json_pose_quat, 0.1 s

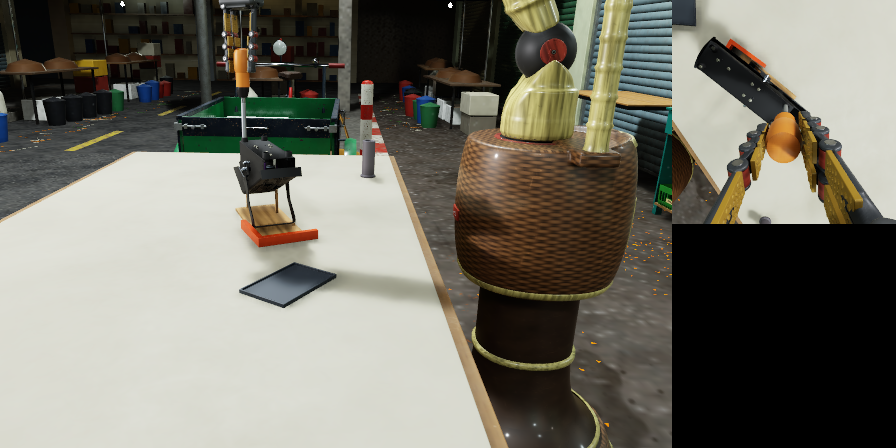R 711 -5 350, 1 10 -100, 91 -42 -3, 36. Base. Camera 454 1289 400, 3 -95 -31, -100 -3 1
{"arm": {"position": [0.711, -0.005, 0.350], "rotation": [0.039, -0.843, -0.536, -0.029], "gripper": 0.036}, "base": [0.000, 0.000, 0.000]}

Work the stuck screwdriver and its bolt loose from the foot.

{"arm": {"position": [0.710, -0.004, 0.348], "rotation": [0.037, -0.843, -0.537, -0.022], "gripper": 0.020}}
